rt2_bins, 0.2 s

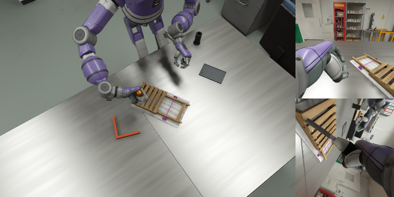R 502 -374 147, 91 25 -33, -28 96 -5, 0, tips 36 65 102, 20 37 70, 5 35 70, -9 32 63. L 403 -82 114, 39 -54 -75, -92 -28 -28, 3, tips 17 -34 106, 18 -61 108, 6 -44 74, -10 -41 66. Base. Camera 899 -590 1100, -39 22 -89, 55 84 -3

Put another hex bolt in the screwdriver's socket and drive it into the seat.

0 133 129 127 124 138 126 255 128 128 128 128 128 128 128 128 128 128 128 128 137 159 123 142 146 170 247 128 128 128 128 128 128 128 128 128 128 128 128 128 128 128
